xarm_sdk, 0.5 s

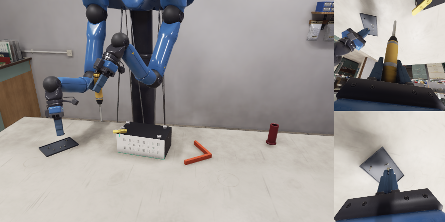R 573 -247 69, 30 18 -94, 86 38 35, 2. L 579 -60 296, 49 -40 -78, 63 78 0, 34. Base. Camera 1505 342 609, -91 -10 -39, -11 99 1
right.set_servo_cartesian([572.7, -246.7, 68.6, 159.6, -2.3, 115.0])
right.set_gripper_position(22)
left.set_servo_cartesian([579.3, -59.7, 295.7, -179.7, 39.1, 141.0])
left.set_gripper_position(309)
base.move(0.0, 0.0, 0.0)

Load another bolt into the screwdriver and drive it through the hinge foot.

right.set_servo_cartesian([536.6, -196.0, 91.0, 155.3, -45.5, 93.5])
right.set_gripper_position(45)
left.set_servo_cartesian([547.3, -153.4, 304.6, -179.9, 39.0, 143.8])
left.set_gripper_position(219)
base.move(0.0, 0.1, 0.0)
